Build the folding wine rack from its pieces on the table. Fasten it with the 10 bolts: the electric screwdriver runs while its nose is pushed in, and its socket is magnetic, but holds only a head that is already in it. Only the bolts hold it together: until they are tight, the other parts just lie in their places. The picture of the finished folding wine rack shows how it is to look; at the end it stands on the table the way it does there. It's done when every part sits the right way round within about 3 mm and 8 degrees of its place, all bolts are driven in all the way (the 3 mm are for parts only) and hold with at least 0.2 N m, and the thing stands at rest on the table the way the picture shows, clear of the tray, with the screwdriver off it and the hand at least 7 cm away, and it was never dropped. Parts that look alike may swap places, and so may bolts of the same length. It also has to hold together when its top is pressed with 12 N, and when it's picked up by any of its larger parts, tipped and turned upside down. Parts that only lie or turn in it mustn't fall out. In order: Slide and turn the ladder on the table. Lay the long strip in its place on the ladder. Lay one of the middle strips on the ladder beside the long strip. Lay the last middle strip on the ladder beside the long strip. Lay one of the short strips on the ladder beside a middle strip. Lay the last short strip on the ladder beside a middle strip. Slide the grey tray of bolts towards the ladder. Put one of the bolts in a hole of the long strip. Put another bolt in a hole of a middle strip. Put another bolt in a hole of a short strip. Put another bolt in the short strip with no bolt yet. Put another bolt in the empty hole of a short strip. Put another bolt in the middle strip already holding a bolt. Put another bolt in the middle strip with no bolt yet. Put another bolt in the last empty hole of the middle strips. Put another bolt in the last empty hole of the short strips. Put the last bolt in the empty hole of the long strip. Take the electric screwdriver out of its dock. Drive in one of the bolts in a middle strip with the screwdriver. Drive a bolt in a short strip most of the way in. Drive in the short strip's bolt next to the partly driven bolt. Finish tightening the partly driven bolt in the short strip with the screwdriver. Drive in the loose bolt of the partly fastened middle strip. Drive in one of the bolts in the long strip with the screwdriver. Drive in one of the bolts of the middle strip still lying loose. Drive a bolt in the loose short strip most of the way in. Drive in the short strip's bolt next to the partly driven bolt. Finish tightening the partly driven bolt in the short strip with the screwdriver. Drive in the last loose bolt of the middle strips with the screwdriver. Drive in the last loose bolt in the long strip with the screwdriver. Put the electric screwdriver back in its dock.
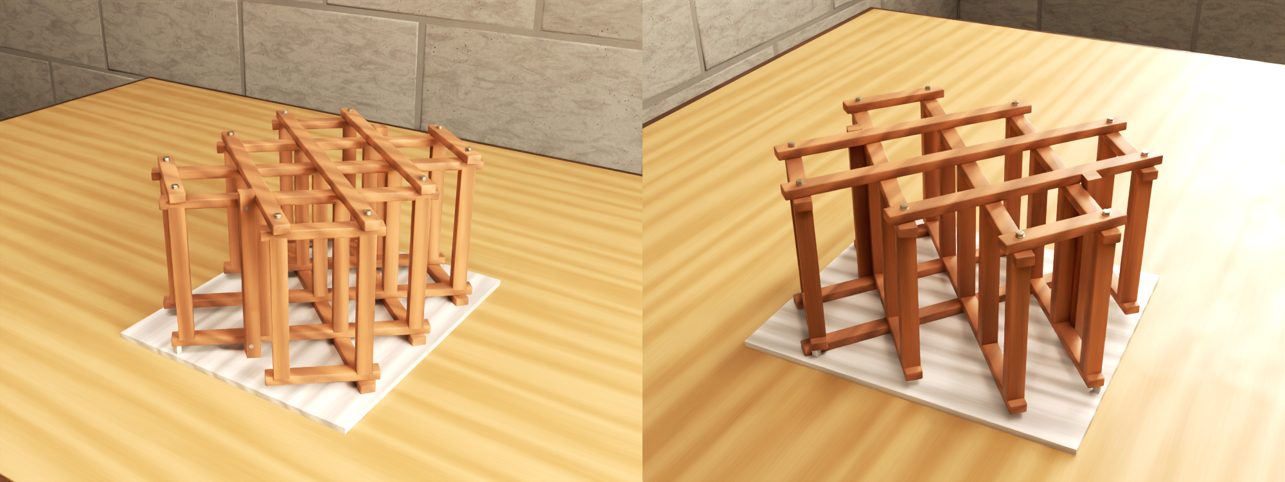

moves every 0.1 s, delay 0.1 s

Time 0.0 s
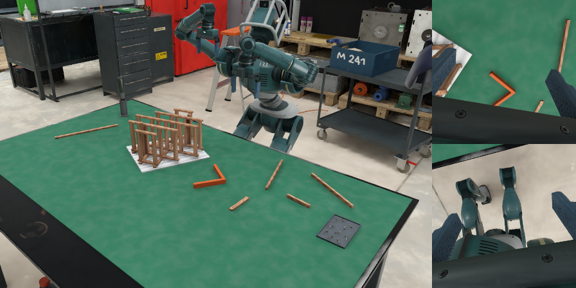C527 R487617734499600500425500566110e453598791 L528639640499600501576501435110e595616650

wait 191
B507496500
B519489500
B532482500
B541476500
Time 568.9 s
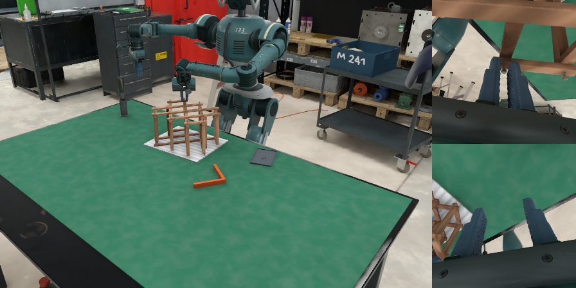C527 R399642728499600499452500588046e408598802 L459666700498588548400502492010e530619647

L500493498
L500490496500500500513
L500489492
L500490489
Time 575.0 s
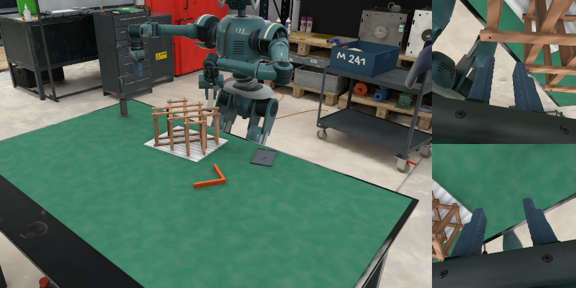C527 R398642728499600499452500588046e408598802 L494655672500591542400501497024e568612634

L541501470489510500500
L542500470488511501500
L539502471487511501500
L535505473487511501500
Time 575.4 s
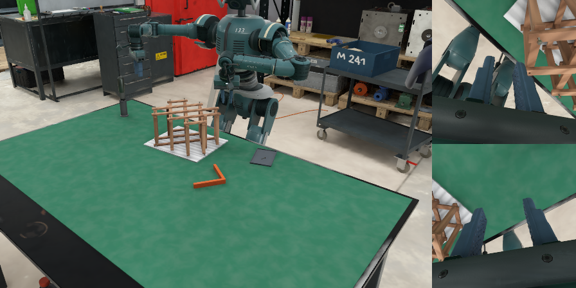C527 R398642728499600499452500588046e408598802 L515655657504597524401501514024e589607636

L529510477488511502500
L522516481488511503500
L517521484487511504500
L514522487487511504500
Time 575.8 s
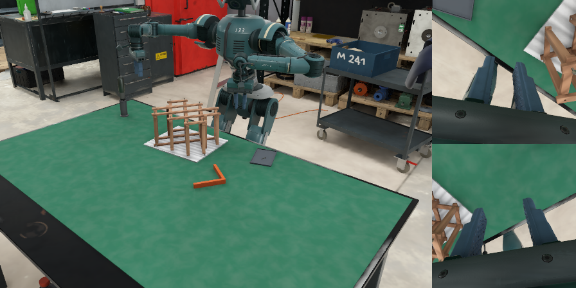C527 R399642728499600499452500588046e408598802 L527660648503600504405501530024e602606640

L513522487487512505500
L512522487488512506500
L512522487488511507500
L513522487488511507500
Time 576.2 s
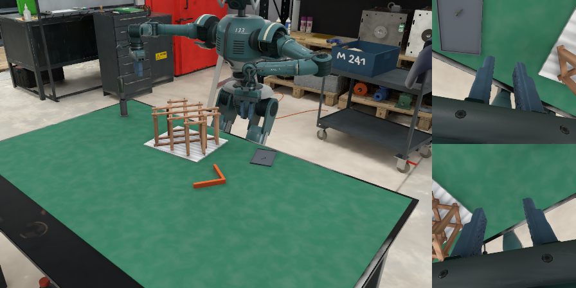C527 R399642728499600499452500588046e408598802 L532670642494599485411501546024e612606645

L513521488489512507500
L512521488489512508500
L512520488489511509500
L512520488489511509500
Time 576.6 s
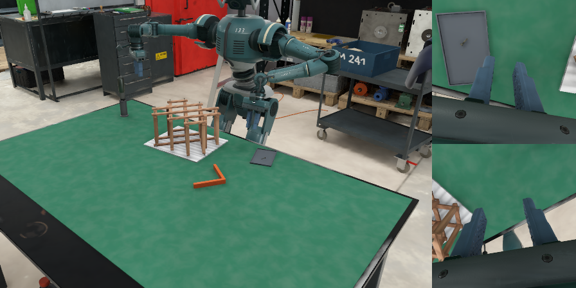C527 R399642728499600499452500588046e408598802 L538680636479593471421501561024e622603653

L511520488490511509500
L511520488491512510500
L511520489491511510500
L511519490491511510500
